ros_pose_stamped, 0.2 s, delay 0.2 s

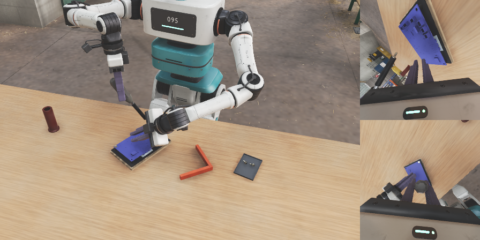R 502 -40 251, 7 10 -99, -79 -60 -11, 30. L 531 17 91, -8 -75 -66, 60 49 -63, 14. Base. Camera 1254 525 893, -71 -31 -64, -41 91 1
right_pose: {position: {x: 0.5018, y: -0.0404, z: 0.2508}, orientation: {x: -0.894, y: 0.443, z: -0.009, w: 0.057}}
right_gripper: {position: 0.0305}
left_pose: {position: {x: 0.5313, y: 0.0171, z: 0.0914}, orientation: {x: 0.305, y: 0.858, z: -0.401, w: 0.093}}
left_gripper: {position: 0.0136}
base: {forward: 0.0000, left: 0.0000, turn_left: 0.000}

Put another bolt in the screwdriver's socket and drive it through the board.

right_pose: {position: {x: 0.4759, y: 0.0188, z: 0.2429}, orientation: {x: -0.983, y: 0.128, z: -0.083, w: 0.103}}
right_gripper: {position: 0.0004}
left_pose: {position: {x: 0.5252, y: 0.0322, z: 0.0912}, orientation: {x: -0.017, y: 0.918, z: -0.386, w: -0.084}}
